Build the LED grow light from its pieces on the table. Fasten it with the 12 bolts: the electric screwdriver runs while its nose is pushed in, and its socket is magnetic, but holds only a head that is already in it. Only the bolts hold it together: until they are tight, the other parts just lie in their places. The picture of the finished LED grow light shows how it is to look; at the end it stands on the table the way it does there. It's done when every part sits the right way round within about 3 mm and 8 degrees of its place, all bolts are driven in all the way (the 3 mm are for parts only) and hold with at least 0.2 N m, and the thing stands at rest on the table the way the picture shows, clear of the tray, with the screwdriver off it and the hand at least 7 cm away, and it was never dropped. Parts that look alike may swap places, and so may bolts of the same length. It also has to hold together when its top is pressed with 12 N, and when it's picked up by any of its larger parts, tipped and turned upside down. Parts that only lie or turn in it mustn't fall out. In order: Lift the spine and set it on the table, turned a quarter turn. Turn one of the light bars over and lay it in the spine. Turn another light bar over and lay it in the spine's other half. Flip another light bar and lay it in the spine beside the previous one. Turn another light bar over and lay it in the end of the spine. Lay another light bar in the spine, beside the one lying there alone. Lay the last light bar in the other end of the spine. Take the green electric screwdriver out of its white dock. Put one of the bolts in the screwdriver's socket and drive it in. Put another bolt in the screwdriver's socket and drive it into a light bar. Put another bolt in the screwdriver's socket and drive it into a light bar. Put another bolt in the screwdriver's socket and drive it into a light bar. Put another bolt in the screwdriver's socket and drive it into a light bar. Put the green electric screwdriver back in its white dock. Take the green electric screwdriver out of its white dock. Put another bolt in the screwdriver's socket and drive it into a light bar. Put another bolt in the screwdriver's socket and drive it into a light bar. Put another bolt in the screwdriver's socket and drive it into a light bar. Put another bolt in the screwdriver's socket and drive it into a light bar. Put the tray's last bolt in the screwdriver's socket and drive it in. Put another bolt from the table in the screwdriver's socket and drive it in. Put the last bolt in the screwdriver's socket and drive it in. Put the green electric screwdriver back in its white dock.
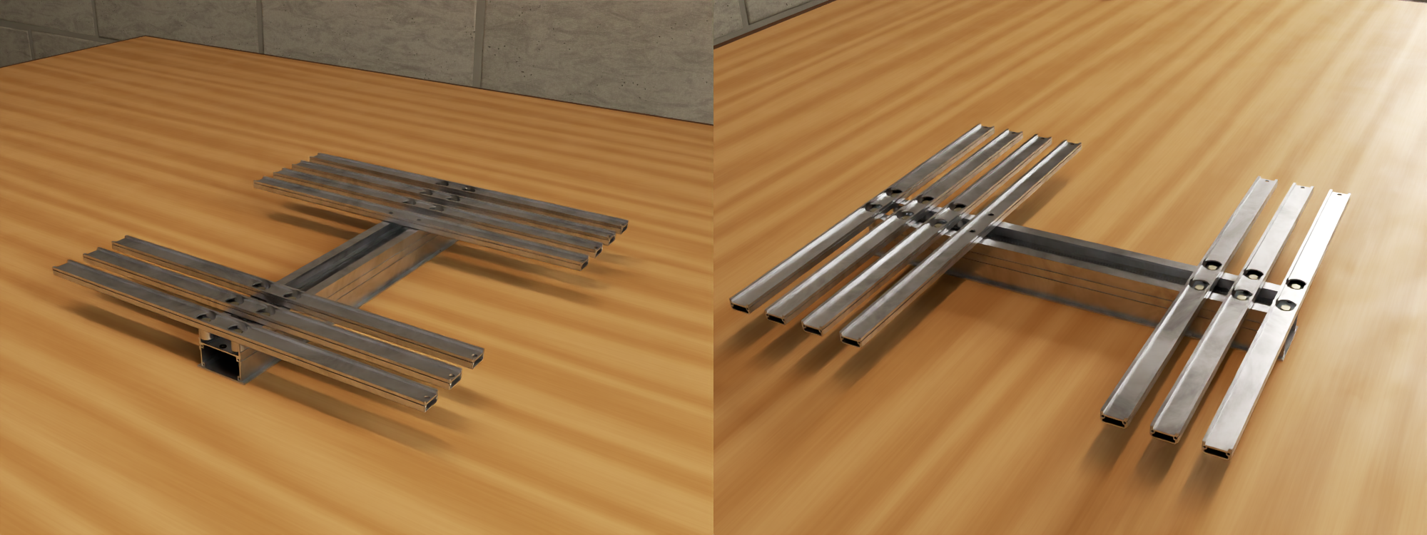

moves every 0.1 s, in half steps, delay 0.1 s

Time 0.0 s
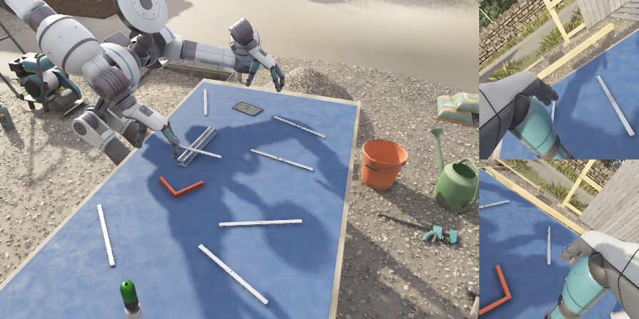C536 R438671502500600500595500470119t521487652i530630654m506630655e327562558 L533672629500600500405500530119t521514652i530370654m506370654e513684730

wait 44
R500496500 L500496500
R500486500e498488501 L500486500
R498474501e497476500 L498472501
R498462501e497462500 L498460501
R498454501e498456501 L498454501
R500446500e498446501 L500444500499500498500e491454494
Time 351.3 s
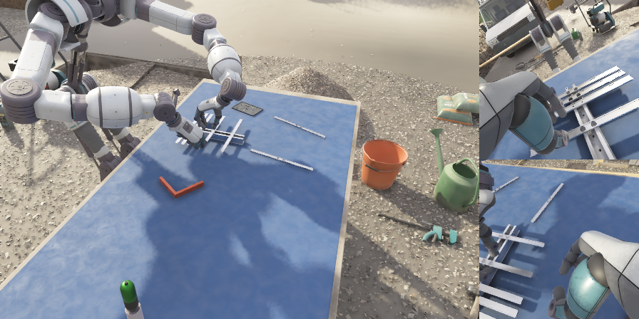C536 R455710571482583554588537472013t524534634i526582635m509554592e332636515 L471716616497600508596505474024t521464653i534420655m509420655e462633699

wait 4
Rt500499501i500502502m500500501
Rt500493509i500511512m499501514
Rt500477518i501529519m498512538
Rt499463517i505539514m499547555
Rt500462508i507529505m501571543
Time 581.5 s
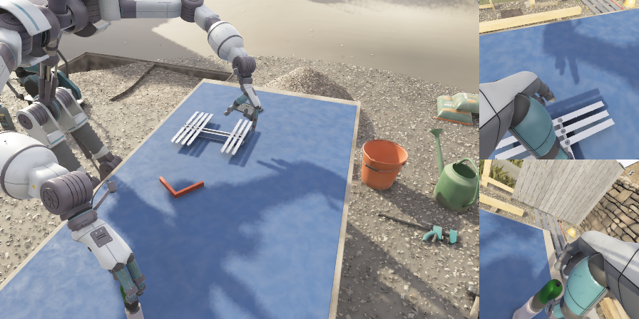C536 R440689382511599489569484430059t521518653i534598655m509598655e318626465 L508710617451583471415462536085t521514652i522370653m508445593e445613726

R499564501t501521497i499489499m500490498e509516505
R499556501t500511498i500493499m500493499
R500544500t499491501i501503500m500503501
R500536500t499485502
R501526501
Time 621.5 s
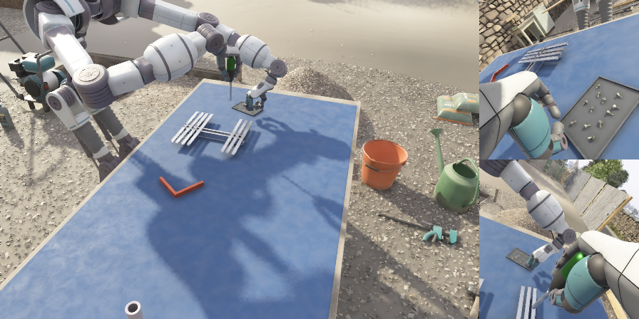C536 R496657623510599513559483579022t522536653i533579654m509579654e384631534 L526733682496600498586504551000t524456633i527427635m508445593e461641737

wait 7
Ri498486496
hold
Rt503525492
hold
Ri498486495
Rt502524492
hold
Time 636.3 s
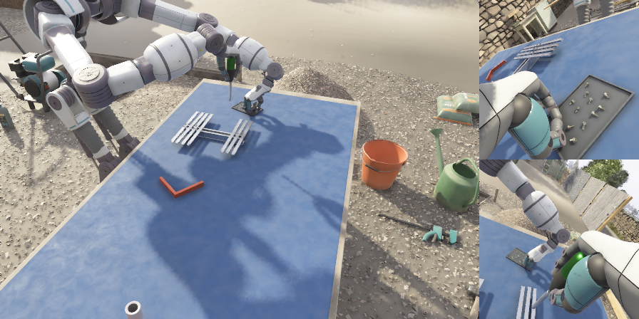C536 R496657623510599513559483579022t522536653i534578654m509579654e384631534 L524739687497600498583503556000t524450633i528434635m509445585e460644745

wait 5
Lt500499499
Lt500499500i500501500
Lt500501500i500499500
hold
Lt500502500i500498500
Lt500503500i499497500m500500501
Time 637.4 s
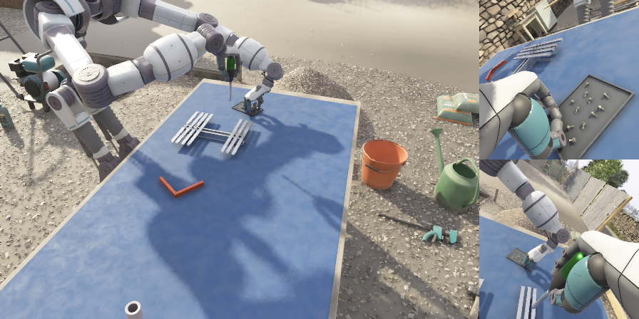C536 R496657623510599513559483579022t522536653i534578654m509579654e384631534 L524739687497600498583503556000t524452633i528433635m509445585e460644745

Lt500505500i499495500m500500502
Li499495500m500500503
Lm500500503
Lm500500503
Lm500500503
Lm500500503
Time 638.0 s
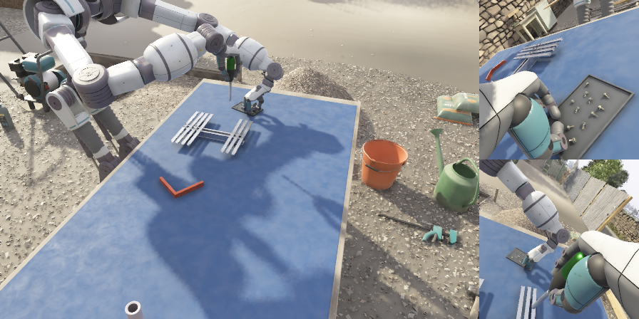C536 R496657623510599513559483579022t522536653i534578654m509579654e384631534 L524739687497600498583503556000t524456633i527427635m509446591e460644745

Lm500500503
hold
Ri497486495
hold
hold
Rt503526492
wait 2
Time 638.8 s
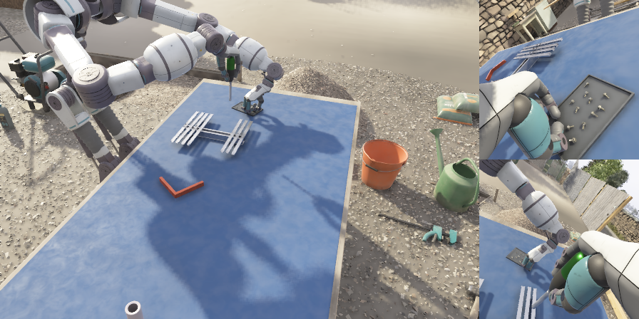C536 R496657623510599513559483579022t522536653i533579654m509579654e384631534 L524739687497600498583503556000t524456633i527427635m509446592e460644745

hold
L500498500
hold
L500496500
L500494500
L501488499
L503486497
L506484494
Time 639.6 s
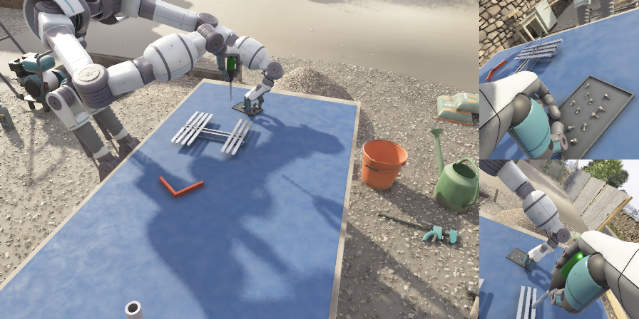C536 R496657623510599513559483579022t522536653i533579654m509579654e384631534 L524737687497600498583503556000t524456633i527427635m509446592e460643746

L508484489
L511484483
L512486481
L510490484
L505494491
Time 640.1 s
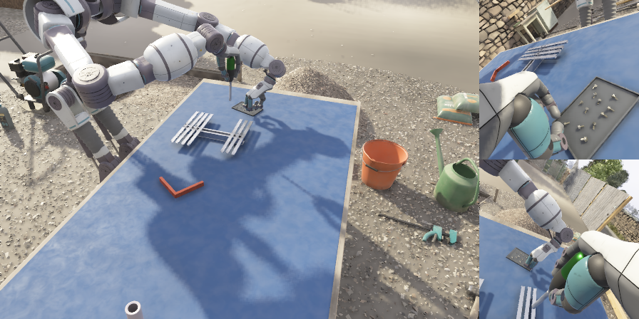C536 R496657623510599513559483579022t522536653i533579654m509579654e384631534 L526734683497600498583503556000t524456633i527427635m509446592e461642741

L501496496
L500498497
hold
hold
hold
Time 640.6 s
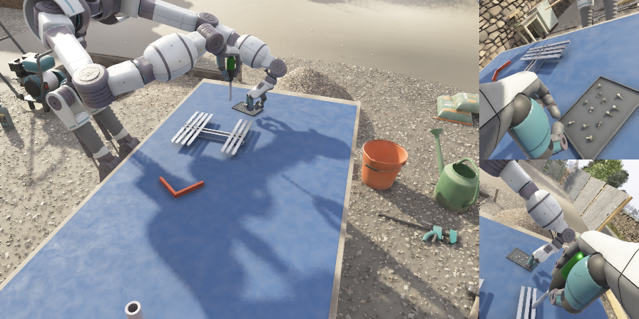C536 R496657623510599513559483579022t522536653i533579654m509579654e384631534 L527733683497600498583503556000t524456633i527427635m509446592e461641740

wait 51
L497502503
L497506506
L495508509
L495506509
L495504509500502500500
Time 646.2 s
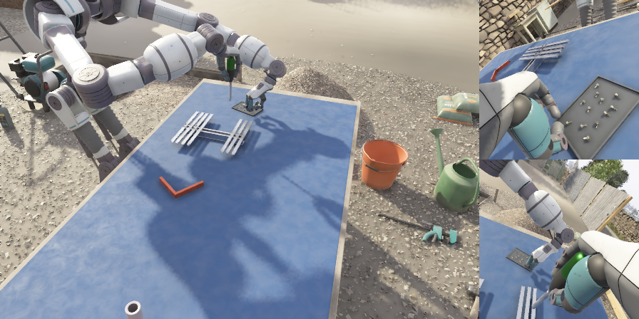C536 R496657623510599514559483579022t522536653i533579654m509579654e384631534 L526735684497600498583503555000t524456633i527427635m509446592e461642742

L496506510
L495506509
L495506509500502500500
L495506509
L496510507e500498500
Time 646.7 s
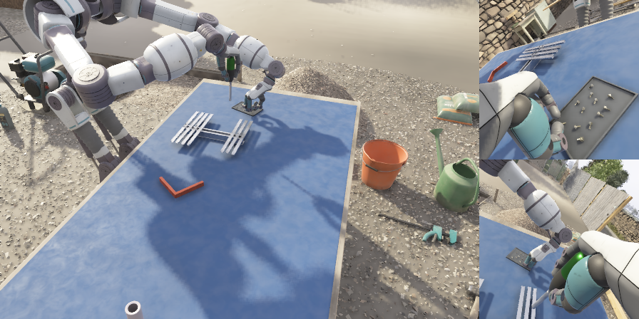C536 R496657623510599513559483579022t522536653i533579654m509579654e384631534 L525736686497600498584503554000t524456633i527427635m509446592e460643744

L496510504
L499508501
L499510501
L500508500
hold
